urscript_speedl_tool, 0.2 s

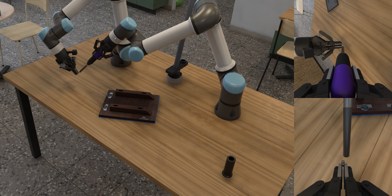R -400 1001 1644, 57 82 -10, -17 0 -98, 2. L -250 868 1611, -66 75 12, 73 67 -13, 32. Camera 1866, 2 59 81, 100 -4 0

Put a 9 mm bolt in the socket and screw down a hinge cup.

speedl(in_tool([0.006, 0.006, -0.002, 0.00, 0.00, 0.00]), a=5) # right
rq_move(254) # right
speedl(in_tool([0.000, -0.003, 0.000, 0.00, 0.00, 0.00]), a=5) # left
rq_move(192) # left
